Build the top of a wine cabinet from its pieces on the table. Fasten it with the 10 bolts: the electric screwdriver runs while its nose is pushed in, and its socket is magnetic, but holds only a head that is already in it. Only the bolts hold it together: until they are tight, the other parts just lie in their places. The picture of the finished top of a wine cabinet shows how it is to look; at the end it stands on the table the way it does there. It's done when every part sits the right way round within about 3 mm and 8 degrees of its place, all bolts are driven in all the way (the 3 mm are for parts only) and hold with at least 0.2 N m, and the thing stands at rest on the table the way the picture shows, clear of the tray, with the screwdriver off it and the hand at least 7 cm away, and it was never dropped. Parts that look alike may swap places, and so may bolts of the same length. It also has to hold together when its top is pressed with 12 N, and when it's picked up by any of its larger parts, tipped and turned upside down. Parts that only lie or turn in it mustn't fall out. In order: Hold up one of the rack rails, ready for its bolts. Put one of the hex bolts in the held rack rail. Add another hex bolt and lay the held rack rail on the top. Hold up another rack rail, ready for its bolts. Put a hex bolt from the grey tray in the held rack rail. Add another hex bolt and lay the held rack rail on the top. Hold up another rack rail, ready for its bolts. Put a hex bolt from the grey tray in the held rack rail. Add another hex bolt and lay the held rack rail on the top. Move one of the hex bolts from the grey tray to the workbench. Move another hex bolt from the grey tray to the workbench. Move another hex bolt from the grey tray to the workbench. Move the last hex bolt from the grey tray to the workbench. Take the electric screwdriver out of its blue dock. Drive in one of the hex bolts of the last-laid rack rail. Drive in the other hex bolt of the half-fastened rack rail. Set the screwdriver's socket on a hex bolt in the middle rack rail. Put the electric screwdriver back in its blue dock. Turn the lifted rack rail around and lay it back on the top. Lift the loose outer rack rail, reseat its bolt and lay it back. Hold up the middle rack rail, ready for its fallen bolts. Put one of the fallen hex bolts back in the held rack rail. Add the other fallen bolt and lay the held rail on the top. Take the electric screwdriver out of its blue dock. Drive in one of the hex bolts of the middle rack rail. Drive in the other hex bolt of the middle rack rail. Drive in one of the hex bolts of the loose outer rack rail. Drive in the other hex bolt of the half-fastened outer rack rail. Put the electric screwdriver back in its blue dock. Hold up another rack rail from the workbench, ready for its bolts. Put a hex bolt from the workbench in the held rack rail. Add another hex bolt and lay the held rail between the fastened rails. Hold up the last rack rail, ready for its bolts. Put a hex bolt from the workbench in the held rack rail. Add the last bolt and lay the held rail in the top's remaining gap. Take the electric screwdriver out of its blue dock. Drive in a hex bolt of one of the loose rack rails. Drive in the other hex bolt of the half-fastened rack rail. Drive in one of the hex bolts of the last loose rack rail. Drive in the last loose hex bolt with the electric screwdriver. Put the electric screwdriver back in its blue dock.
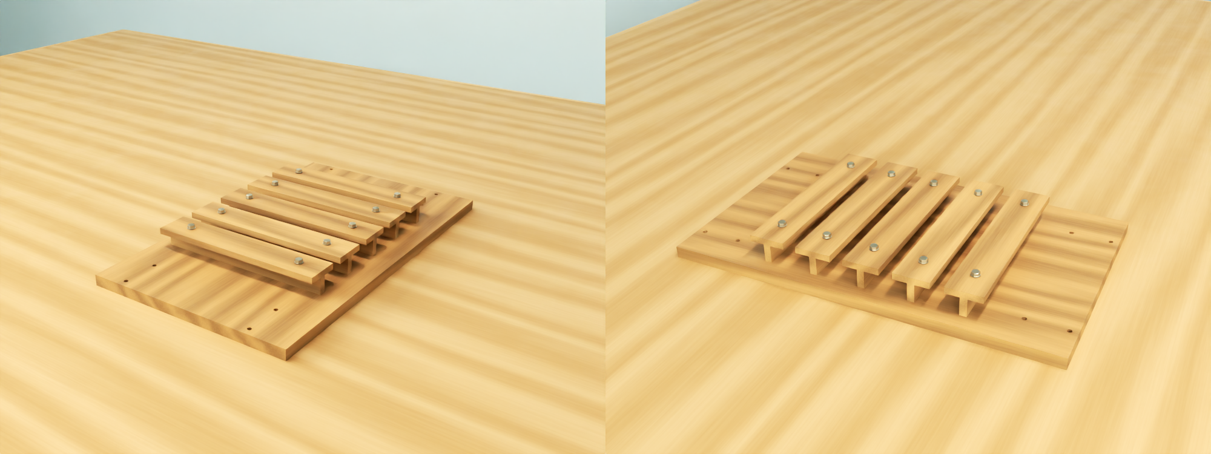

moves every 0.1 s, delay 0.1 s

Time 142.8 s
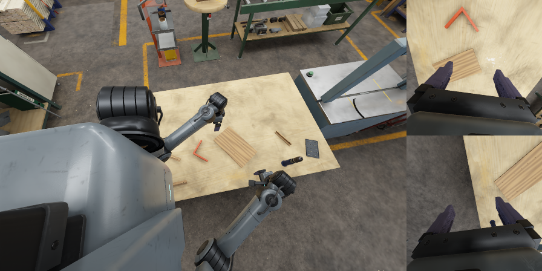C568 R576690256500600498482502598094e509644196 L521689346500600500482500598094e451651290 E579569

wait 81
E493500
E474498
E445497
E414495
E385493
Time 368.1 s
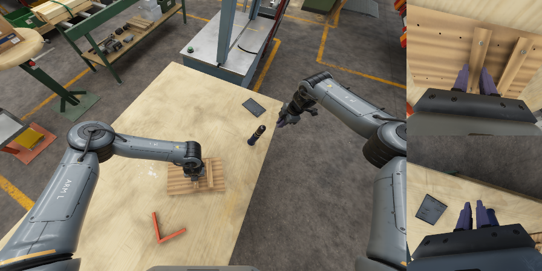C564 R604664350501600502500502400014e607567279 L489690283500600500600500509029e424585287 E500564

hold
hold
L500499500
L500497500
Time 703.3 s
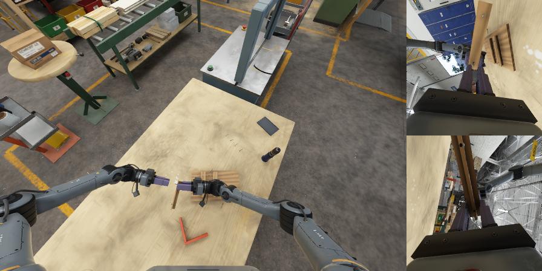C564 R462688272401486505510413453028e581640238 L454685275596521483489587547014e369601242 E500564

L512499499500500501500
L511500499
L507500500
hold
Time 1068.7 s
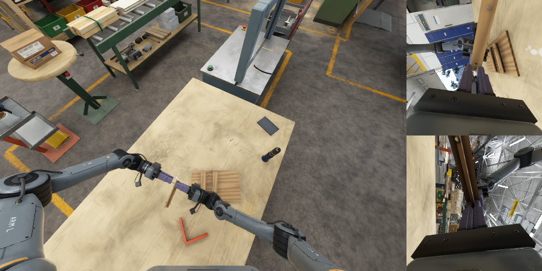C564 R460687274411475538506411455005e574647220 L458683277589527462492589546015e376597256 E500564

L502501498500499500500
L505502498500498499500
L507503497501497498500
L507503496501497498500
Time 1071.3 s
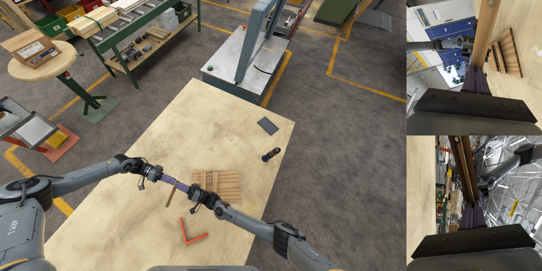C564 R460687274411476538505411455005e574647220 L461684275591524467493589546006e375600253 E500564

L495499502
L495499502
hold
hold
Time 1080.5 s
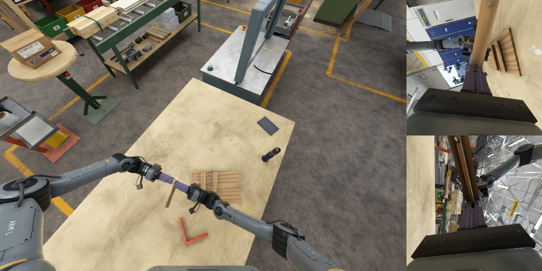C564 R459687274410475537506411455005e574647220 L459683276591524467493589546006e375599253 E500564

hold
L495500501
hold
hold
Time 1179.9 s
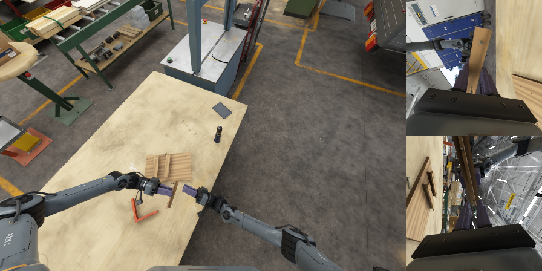C564 R477692270411475538506411455016e588648216 L465694263595521476492589546028e378607242 E500564

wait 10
R500500500500500500503
hold
R501500500
R502501499
R505502497500500500503
R509503496500500500495
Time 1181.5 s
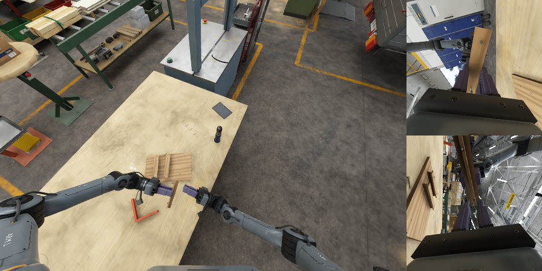C564 R478693269411475538506411455019e588648215 L465694263595521476492589546028e378607242 E500564

R512503495
R514504494
R514504494500500500505 L500501503500499503500
R513503494 L501504508499497507500
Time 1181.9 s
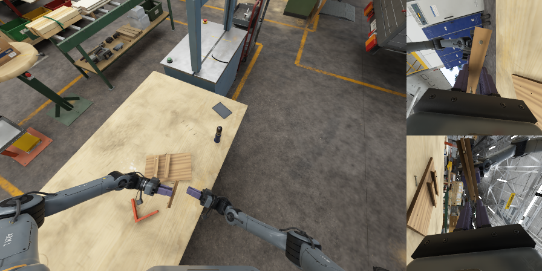C564 R484694267411475538506411455014e592647213 L465694264595523477490588546028e377607242 E500564

R508500496500498500500 L502507516498494512500
R501495499500496500500 L502510524498491519500
R493490503500495500500 L502512530497489524500
R487487504500494500500 L502513533496487527500
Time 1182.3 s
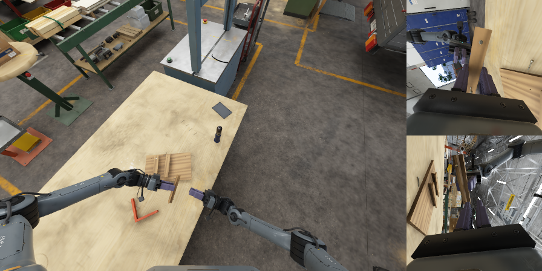C564 R485692266409475533508411455014e595646215 L466698274588547487461584539028e376604242 E500564

R487488504500494500500 L502514534497487528500
R491492503500496500500 L501514533497487529500
R495496502500498500500 L500513534496487529500e515497526
L499513534496487529500
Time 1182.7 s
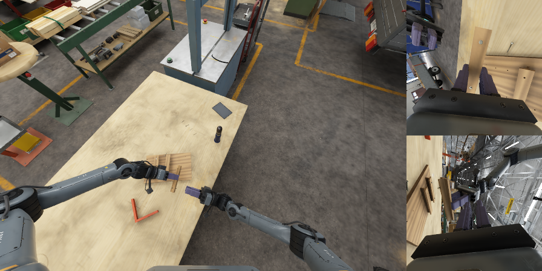C564 R480689267407475528511411456014e595646219 L467705288561579499423560523028e379602249 E500564

R500499501 L499513534497487529500
L499512532497487529500
L499512530496488527500
L499513528497489525500e552505538
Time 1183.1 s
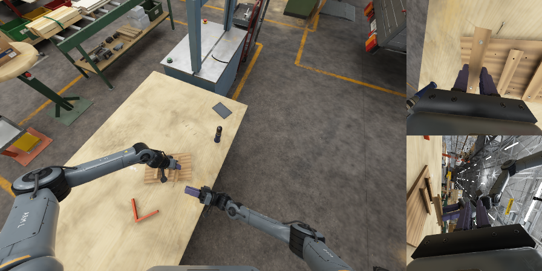C564 R480689267407475528511411456014e595646220 L466711303523597502403523503028e395605265 E500564

L499515522498491521500
L499518515498493514500
L499519507498496508500
L499516501
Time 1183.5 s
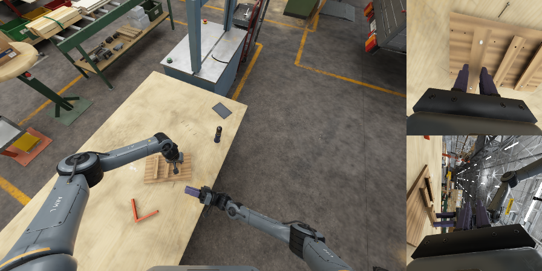C564 R480689267407475528511411456014e595646219 L465718310501600501400501492028e413608274 E500564

L500510500
L499505500
L500501500
hold
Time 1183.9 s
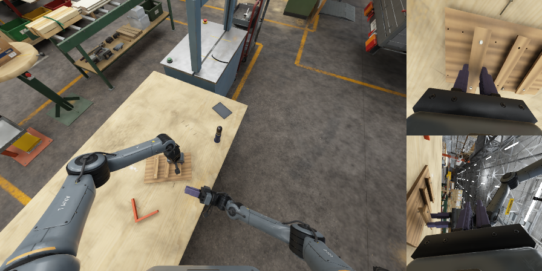C564 R480689267407475528511411456014e595646220 L465721310500600501400500492028e414610274 E500564

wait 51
L500501500
L500504499
L500506498
L500507499
L500506500
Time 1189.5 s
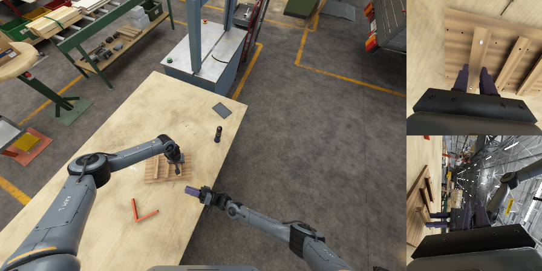C564 R480689267407475528511411456014e595646220 L465723310500600500400500492028e415611273 E500564

L500504500
L500503500
L500503500
L500503500
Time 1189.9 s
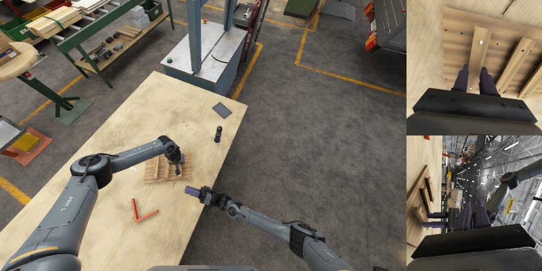C564 R480689267407475528511411456014e595646220 L465725310500600500400500492028e416612273 E500564

hold
L500501500
hold
hold
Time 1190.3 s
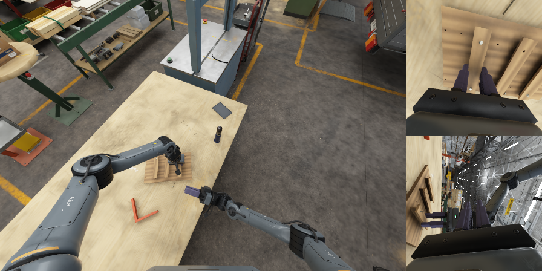C564 R480689267407475528511411456014e595646220 L465725310500600500400500492028e416612273 E500564

hold
hold
hold
hold
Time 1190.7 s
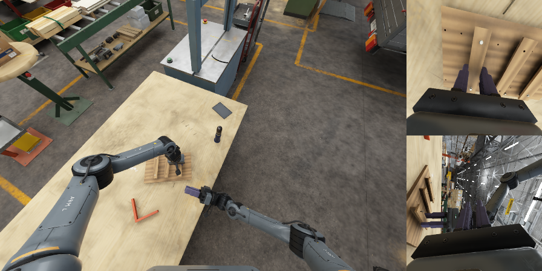C564 R480689267407475528511411456014e595646220 L465725310500600500400500492028e416612273 E500564

hold
hold
hold
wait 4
L501500501
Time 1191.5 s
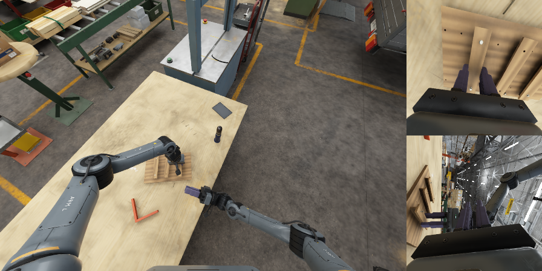C564 R480689267407475528511411456014e595646220 L465725310500600501400500492028e416612273 E500564

L502500501
L501500499
L499500498
L497500499
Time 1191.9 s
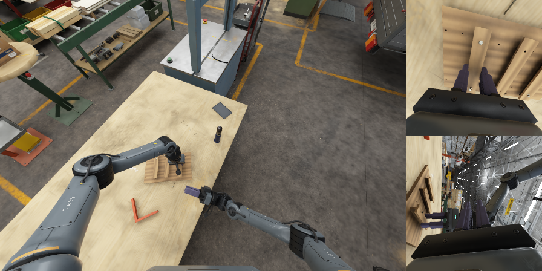C564 R481689267407475528511411456014e595646220 L466725310500600501400500492028e416612273 E500564

L497500502
L500500503
L502499502
L503499499
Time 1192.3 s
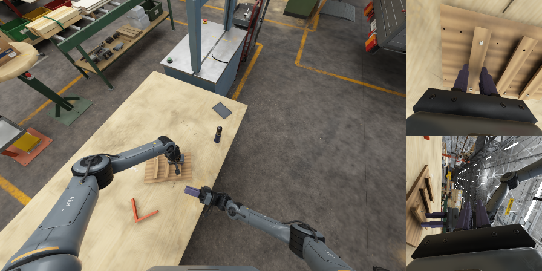C564 R480689267407475528511411456014e595646220 L465725310500600500400500492028e416612273 E500564

L501500498
L499500498
L498500499
L498500501
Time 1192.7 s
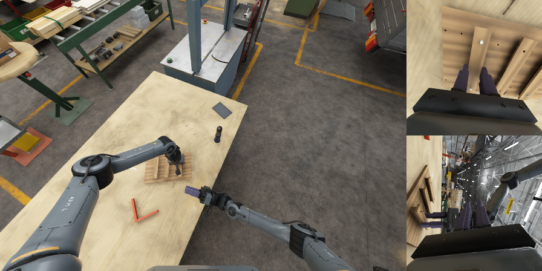C564 R480689267407475528511411456014e595646220 L465725310500600501400500492028e416612273 E500564

L499500502
L501500501
L502500500
L501500499
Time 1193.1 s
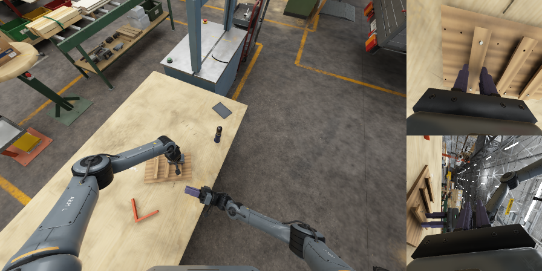C564 R480689267407475528511411456014e595646220 L465725310500600501400500492028e416612273 E500564

L500500498
L499501499
hold
L500501501
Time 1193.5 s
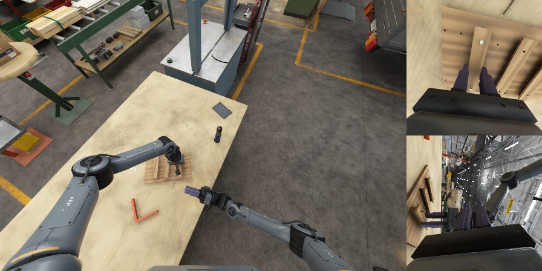C564 R480689267407475528511411456014e595646220 L465726310500600500400500492028e416612273 E500564

L501501501
L501501500
L500501500
hold
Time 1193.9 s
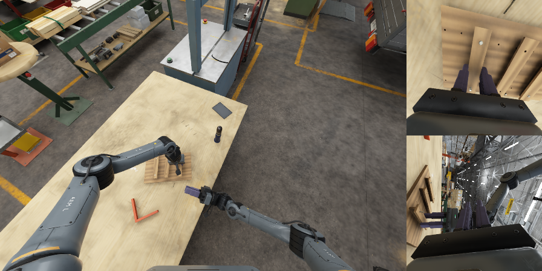C564 R480689267407475528511411456014e595646220 L465726310500600500400500492028e417612273 E500564

hold
hold
hold
hold
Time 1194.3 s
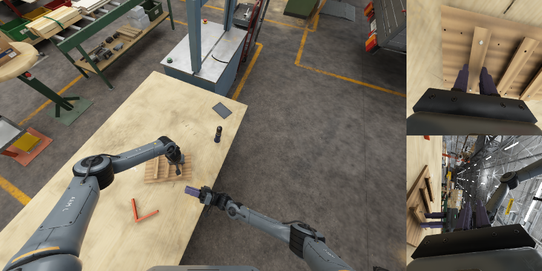C564 R480689267407475528511411456014e595646220 L465726310500600500400500492028e417612273 E500564

hold
hold
hold
hold
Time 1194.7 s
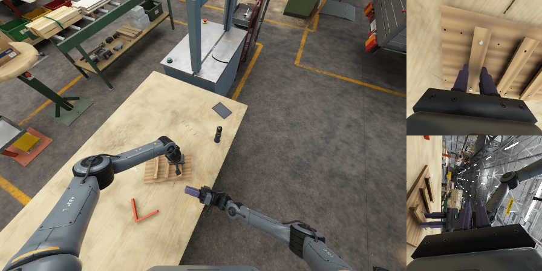C564 R480689267407475528511411456014e595646220 L465726310500600500400500492028e416612273 E500564

hold
hold
hold
hold
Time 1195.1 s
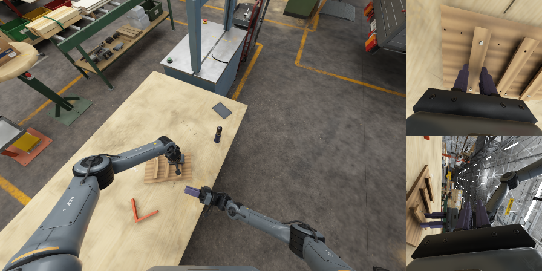C564 R480689267407475528511411456014e595646220 L465726310500600500400500492028e416612273 E500564

hold
hold
hold
hold
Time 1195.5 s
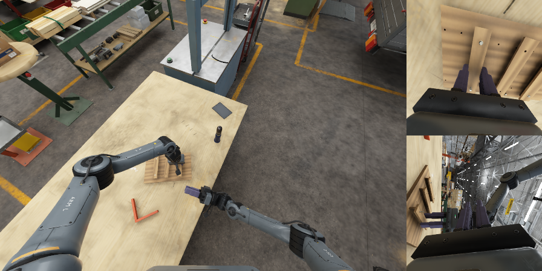C564 R480689267407475528511411456014e595646220 L465726310500600500400500492028e416612273 E500564

hold
hold
hold
hold
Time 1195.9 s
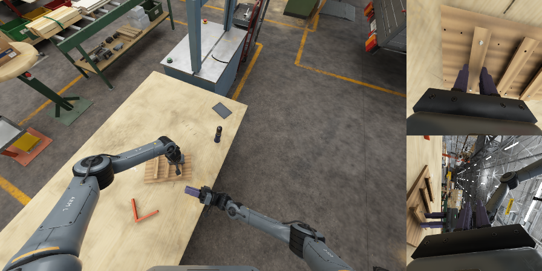C564 R480689267407475528511411456014e595646220 L465726310500600500400500492028e416612273 E500564

hold
hold
hold
hold
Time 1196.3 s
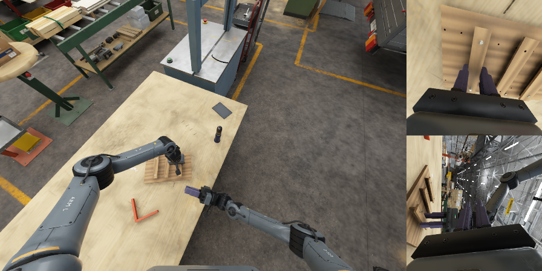C564 R480689267407475528511411456014e595646220 L465726310500600500400500492028e416612273 E500564

hold
hold
hold
hold
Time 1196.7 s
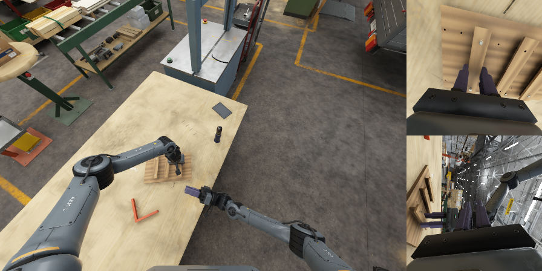C564 R480689267407475528511411456014e595646220 L465726310500600500400500492028e417612273 E500564

hold
hold
hold
hold
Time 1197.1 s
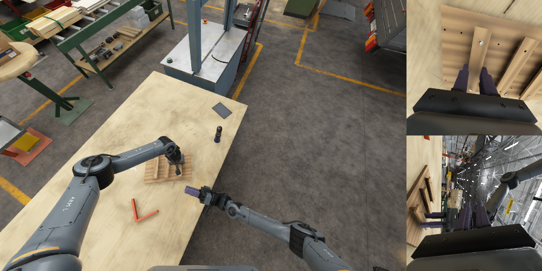C564 R480689267407475528511411456014e595646220 L465726310500600500400500492028e417612273 E500564

hold
hold
hold
hold
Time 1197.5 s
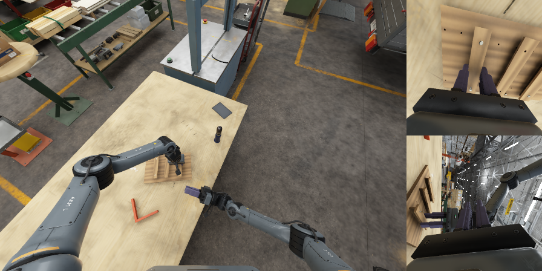C564 R480689267407475528511411456014e595646220 L465726310500600500400500492028e417612273 E500564

hold
hold
hold
hold
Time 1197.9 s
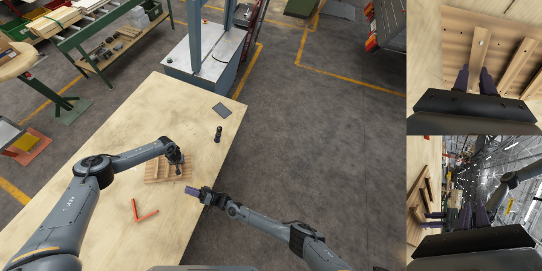C564 R480689267407475528511411456014e595646220 L465726310500600500400500492028e417612273 E500564

hold
hold
hold
hold
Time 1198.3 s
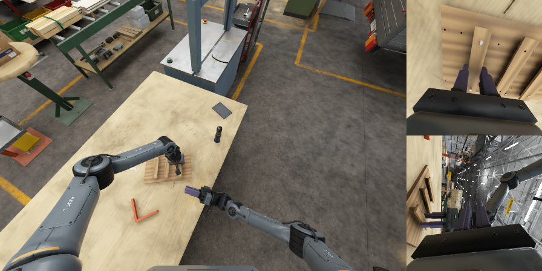C564 R480689267407475528511411456014e595646220 L465726310500600500400500492028e417612273 E500564

hold
hold
L500500500500500501514
L500500500500500501510
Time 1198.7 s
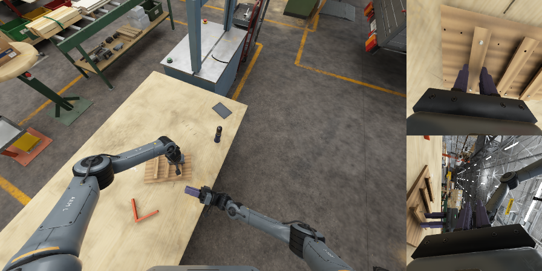C564 R480689267407475528511411456014e595646220 L465726310500600500400500492028e417612273 E500564

hold
hold
hold
hold
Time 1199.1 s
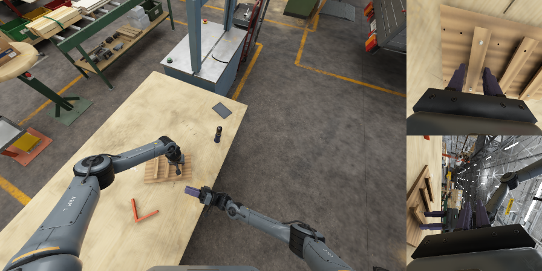C564 R480689267407475528511411456014e595646220 L465726310499600500400500492038e417612273 E500564

hold
hold
hold
hold
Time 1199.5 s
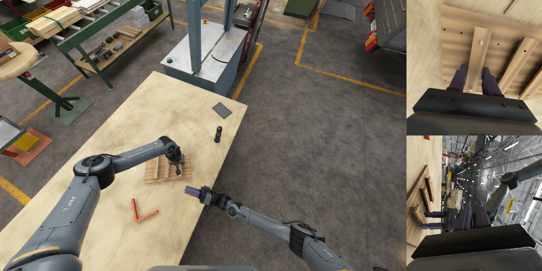C564 R480689267407475528511411456014e595646220 L465726310499600500400500492038e417612273 E500564

hold
hold
hold
hold
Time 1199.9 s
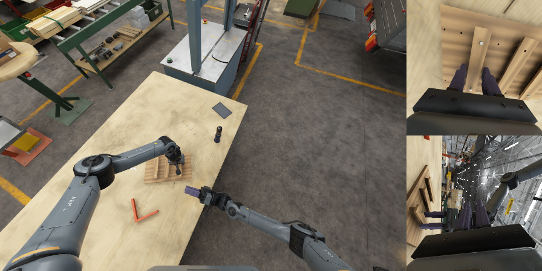C564 R480689267407475528511411456014e595646220 L465726310500600500400500492038e417612273 E500564

hold
hold
hold
hold
